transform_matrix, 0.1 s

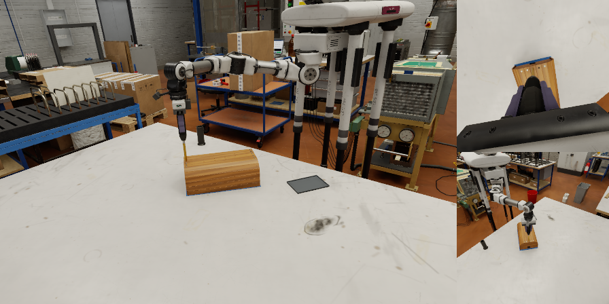R 911 -22 267, 1 -1 -100, -40 -91 1, 31. Base. Camera 1323 1011 661, -47 -77 -42, -84 54 -5
matrix: 0.915 -0.404 0.006 0.911 -0.404 -0.915 -0.009 -0.022 0.009 0.005 -1.000 0.267; gripper: 0.031
base: 0.000 0.000 0.000

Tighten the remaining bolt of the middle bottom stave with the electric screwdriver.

matrix: 0.914 -0.405 0.002 0.911 -0.405 -0.914 -0.006 -0.022 0.004 0.004 -1.000 0.261; gripper: 0.000
